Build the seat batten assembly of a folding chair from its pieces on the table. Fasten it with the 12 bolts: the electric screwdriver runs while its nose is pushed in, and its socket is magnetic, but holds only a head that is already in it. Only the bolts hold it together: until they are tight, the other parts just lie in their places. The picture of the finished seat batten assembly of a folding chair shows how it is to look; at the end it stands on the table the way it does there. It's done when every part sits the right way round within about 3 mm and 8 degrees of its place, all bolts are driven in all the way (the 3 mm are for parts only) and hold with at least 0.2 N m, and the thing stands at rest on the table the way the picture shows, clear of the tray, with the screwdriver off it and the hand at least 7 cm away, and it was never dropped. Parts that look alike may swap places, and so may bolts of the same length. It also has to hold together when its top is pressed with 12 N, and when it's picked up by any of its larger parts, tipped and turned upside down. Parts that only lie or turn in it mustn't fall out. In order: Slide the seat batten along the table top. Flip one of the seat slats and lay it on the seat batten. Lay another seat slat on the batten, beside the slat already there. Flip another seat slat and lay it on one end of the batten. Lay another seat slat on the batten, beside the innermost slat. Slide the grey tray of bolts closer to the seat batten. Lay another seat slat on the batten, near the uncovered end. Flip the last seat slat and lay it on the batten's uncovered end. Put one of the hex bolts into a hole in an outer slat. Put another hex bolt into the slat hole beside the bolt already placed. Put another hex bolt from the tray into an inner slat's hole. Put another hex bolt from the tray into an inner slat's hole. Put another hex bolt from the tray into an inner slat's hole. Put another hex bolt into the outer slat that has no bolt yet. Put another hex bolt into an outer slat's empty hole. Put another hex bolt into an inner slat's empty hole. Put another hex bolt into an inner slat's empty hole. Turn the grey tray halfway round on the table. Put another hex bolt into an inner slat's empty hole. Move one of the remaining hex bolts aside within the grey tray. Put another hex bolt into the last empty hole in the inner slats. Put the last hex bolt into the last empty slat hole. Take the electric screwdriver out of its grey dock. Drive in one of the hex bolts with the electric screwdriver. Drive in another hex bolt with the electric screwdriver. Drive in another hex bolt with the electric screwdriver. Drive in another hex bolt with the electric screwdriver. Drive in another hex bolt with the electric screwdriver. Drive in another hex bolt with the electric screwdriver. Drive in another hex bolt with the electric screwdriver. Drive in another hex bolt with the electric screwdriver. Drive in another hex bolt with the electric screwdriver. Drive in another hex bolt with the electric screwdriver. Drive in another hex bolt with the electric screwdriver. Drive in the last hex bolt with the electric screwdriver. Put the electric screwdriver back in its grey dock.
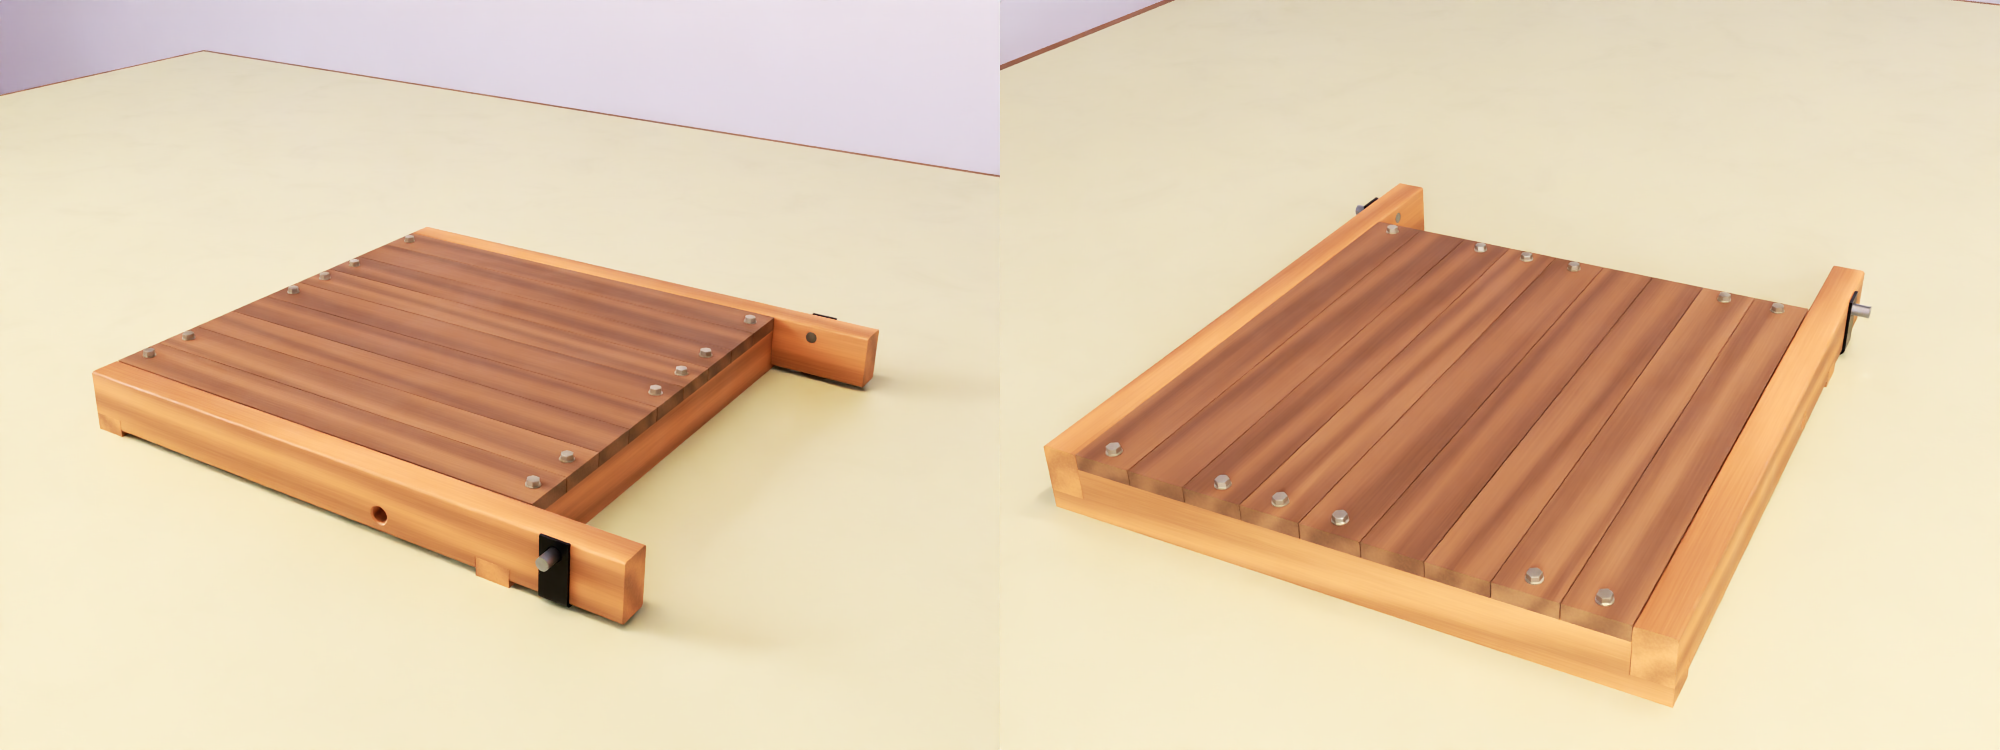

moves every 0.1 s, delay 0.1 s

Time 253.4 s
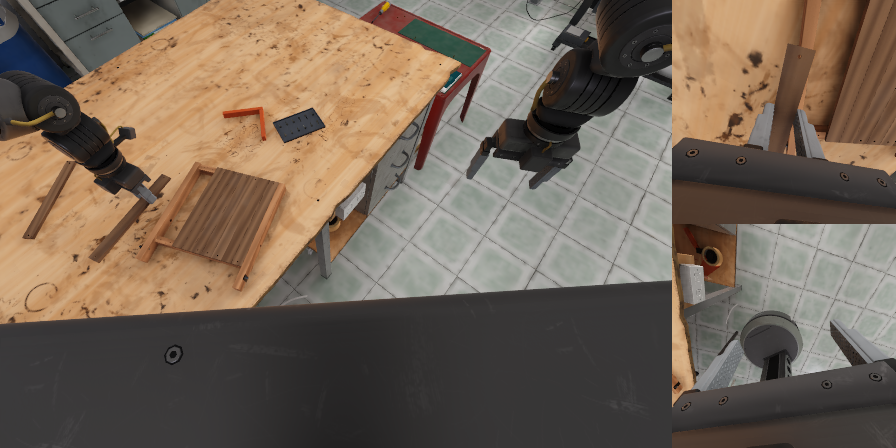C565 R580620329500600500598500480110e631530304 L382659345500600500591500459026e362559296

L540504530500494500500
L536507526501494500500
L529510521501495501500
L520513515500496500500
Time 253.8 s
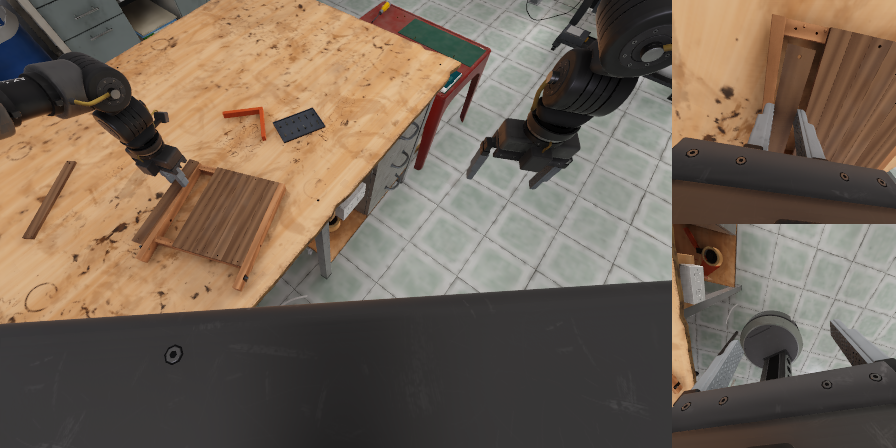C565 R580620329500600500598500480110e631530304 L399661358500600500595500469026e379564310

L512513510500498500500
L505512505
L501509502
L500505501
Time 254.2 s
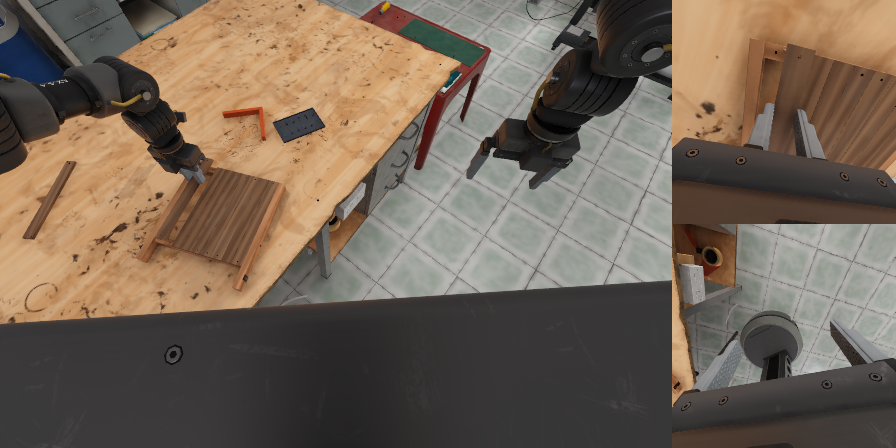C565 R580620329500600500598500480110e631530304 L404666362500600500596500471026e385567313

hold
hold
hold
hold
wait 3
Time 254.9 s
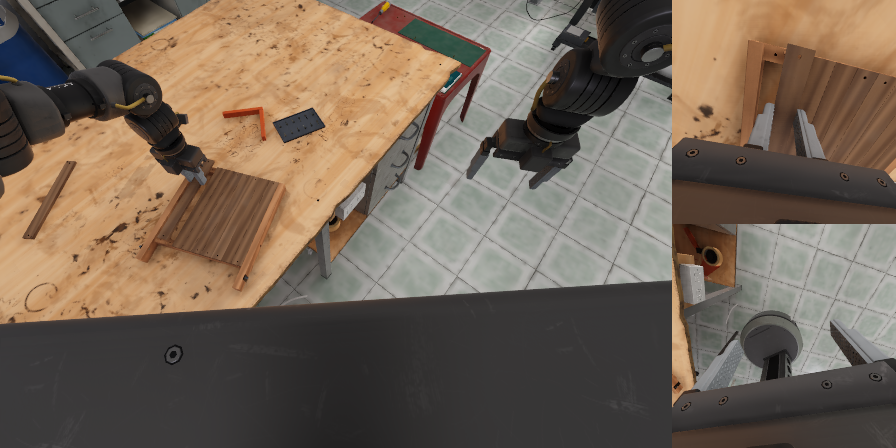C565 R580620329500600500598500480110e631530304 L404667362500600500596500471026e385568313

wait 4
L500501499
L500504498
L499508497
L499510497
L500508498
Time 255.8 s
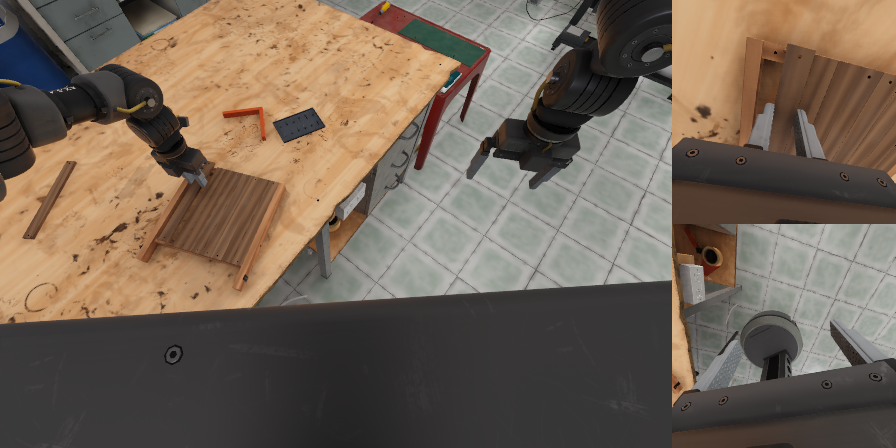C565 R580620329500600500598500480110e631530304 L404670362500600500596500471026e385569313

L501506499
hold
L502501499
L503500499
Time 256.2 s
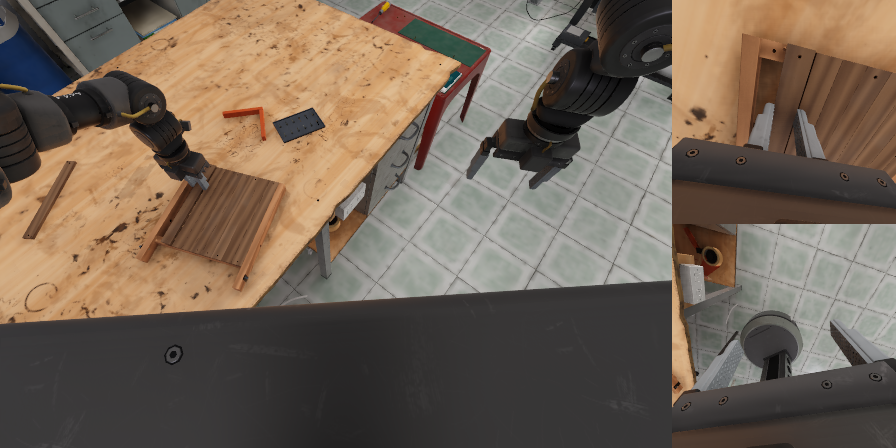C565 R580620329500600500598500480110e631530304 L404672361500600500596500471026e385570313

L503500499
hold
hold
L501501500
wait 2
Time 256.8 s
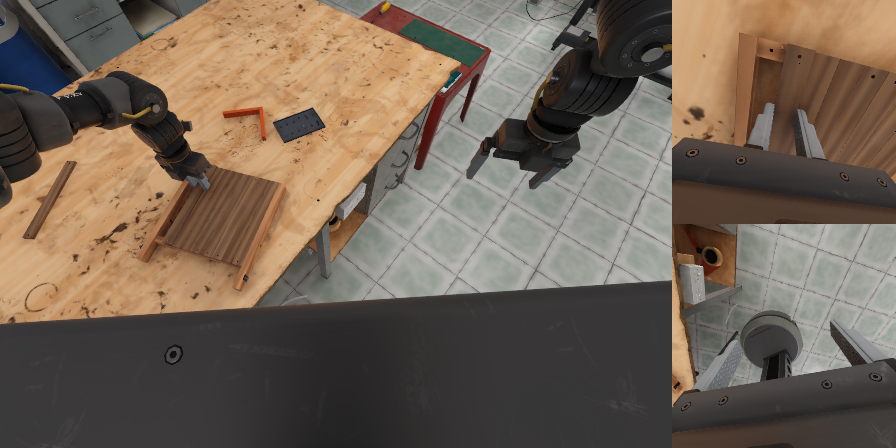C565 R580620329500600500598500480110e631530304 L405672361500600500596500471026e386571313

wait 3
L501500500
hold
L501500499
L501500499500500500514
L501500499500500500510
hold
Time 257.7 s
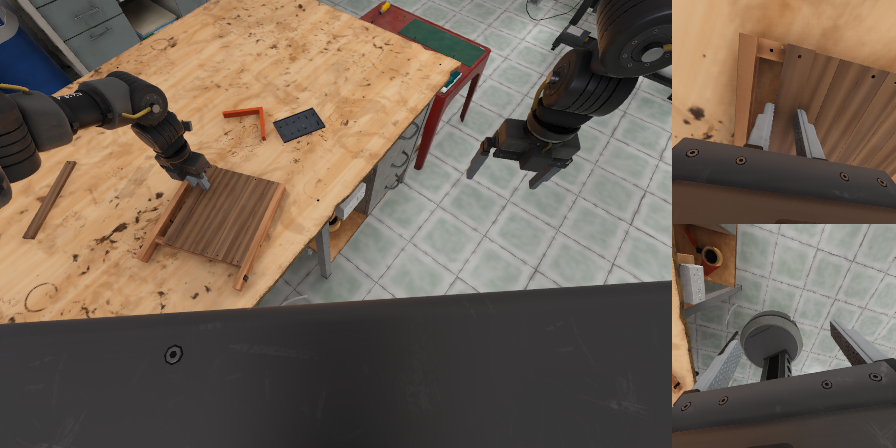C565 R580620329500600500598500480110e631530304 L405672361499600500596500471026e385571312

hold
hold
L499498500
L499495500
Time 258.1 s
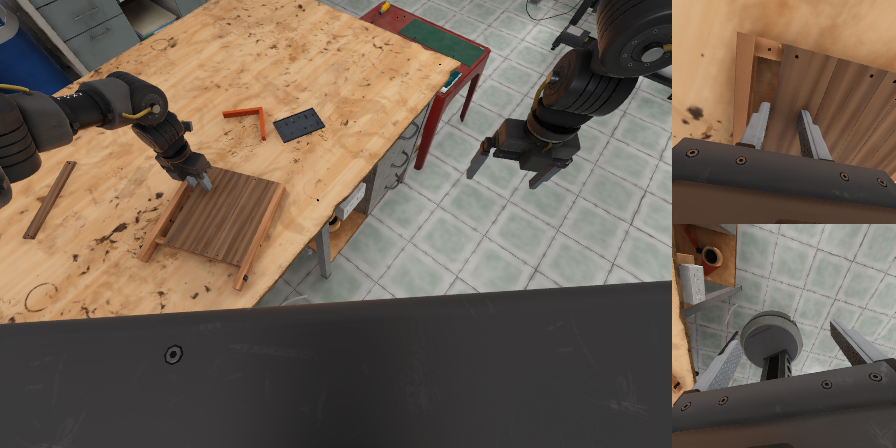C565 R580620329500600500598500480110e631530304 L405672361500600500596500471036e385571313

L498493498
L497493493
L497495493
L498498496
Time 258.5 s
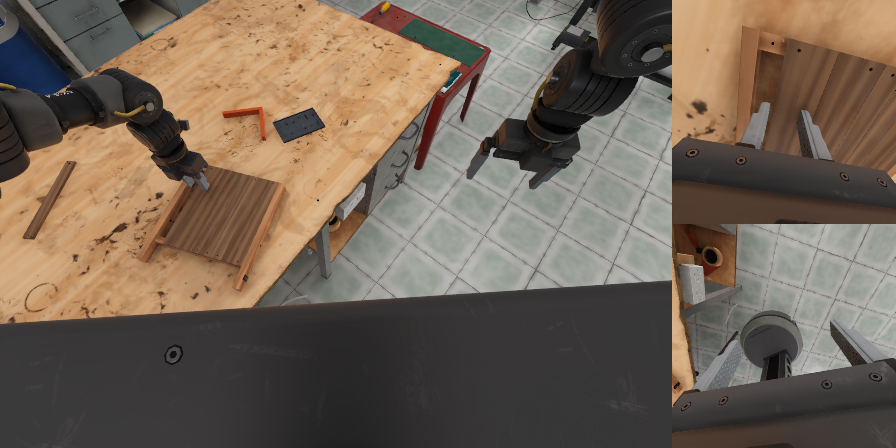C565 R580620329500600500598500480110e631530304 L404669359500600500596500471036e382569311

hold
L500500500500500500464
hold
hold
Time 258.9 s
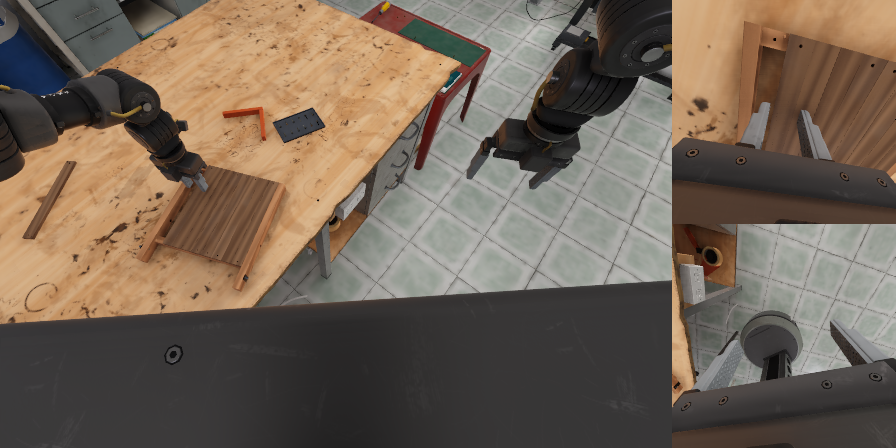C565 R580620329500600500598500480110e631530304 L404669358500600500596500471036e382569311

hold
hold
hold
hold
